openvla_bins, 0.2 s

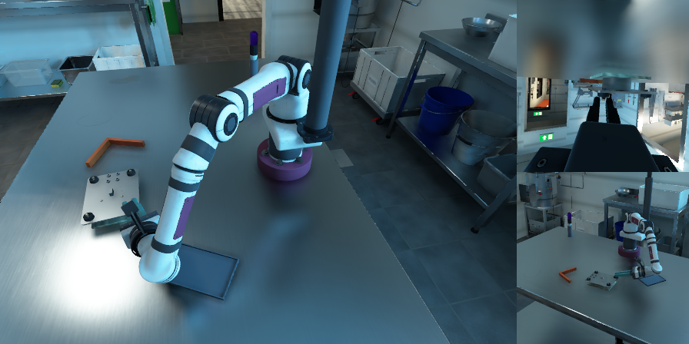R -313 80 691, -56 -36 75, -82 36 -44, 10. Camera 588, 0 -73 -68

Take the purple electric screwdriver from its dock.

131 126 121 128 128 128 68
